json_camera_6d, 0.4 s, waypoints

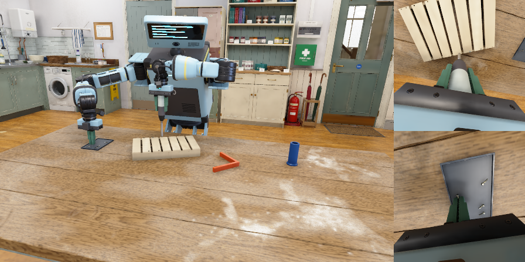R -538 56 1343, -2 95 31, 98 7 -16, 2. L -178 -112 1311, -3 95 31, -97 -10 21, 35. Base. Camera 491, 2 -95 -31
{"right": {"position": [-0.538, 0.056, 1.343], "rotation": [0.179, -0.302, 0.936, 0.984, 0.072, -0.164], "gripper": 0.002}, "left": {"position": [-0.178, -0.112, 1.311], "rotation": [-0.229, 0.300, -0.926, -0.973, -0.097, 0.209], "gripper": 0.035}, "base": [0.000, 0.000, 0.000]}

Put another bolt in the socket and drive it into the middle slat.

{"right": {"position": [-0.528, 0.026, 1.334], "rotation": [0.212, -0.298, 0.931, 0.977, 0.033, -0.212], "gripper": 0.000}, "left": {"position": [-0.179, -0.109, 1.312], "rotation": [-0.229, 0.304, -0.925, -0.973, -0.089, 0.212], "gripper": 0.025}, "base": [0.000, 0.000, 0.000]}
